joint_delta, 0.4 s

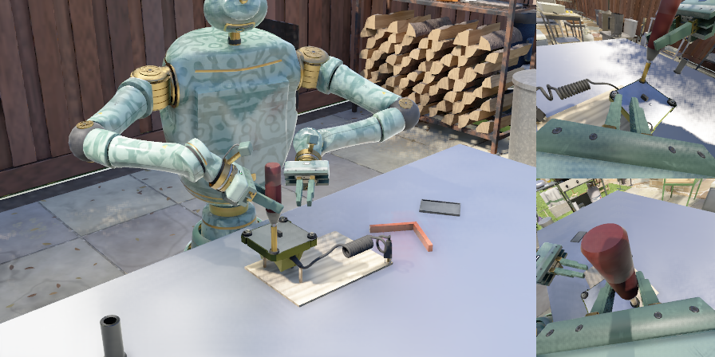R joints 90 48 -80 92 -75 54 -61, 593 -111 982, 22 80 -56, 96 -27 0, 36. L joints 81 36 -101 130 15 -77 -75, 492 14 918, 79 -49 -36, -55 -83 -7, 15. Torso joints 257. Base. Camera 1804 -674 1623, -84 38 -40, 42 91 -2

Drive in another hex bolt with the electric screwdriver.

R425485609500405563516464 L502500501501502500499500 T499 B500500500
